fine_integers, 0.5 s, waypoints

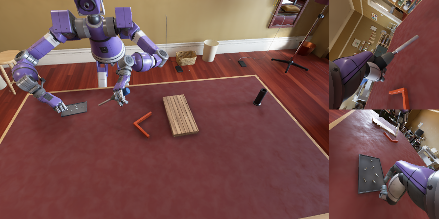R 518 -246 28, 0 -1 -100, 45 89 -1, 1, tips 18 35 106, 19 59 108, 6 43 74, -10 40 66. L 618 154 145, 50 23 -84, -77 57 -30, 0, tips 18 -64 115, 21 -73 125, 4 -45 121, -12 -63 120. Base. Camera 1299 254 789, -67 12 -73, 16 99 2
51826,-24611,2812,7217,30532,-124,146,1768,3473,10595,1851,5937,10807,605,4301,7387,-982,4034,6597,61815,15419,14470,-12425,22393,-565,0,1817,-6406,11456,2129,-7333,12505,437,-4483,12129,-1238,-6306,12024,0,0,0

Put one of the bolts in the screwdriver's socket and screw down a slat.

50237,-22894,763,6601,30674,-125,206,1786,3444,10515,1841,5953,10814,600,4302,7356,-980,4034,6607,61772,15403,14573,-12447,22411,-593,0,2119,-8118,10246,2053,-6759,12414,537,-3983,11829,-1236,-6291,12018,9,18,1
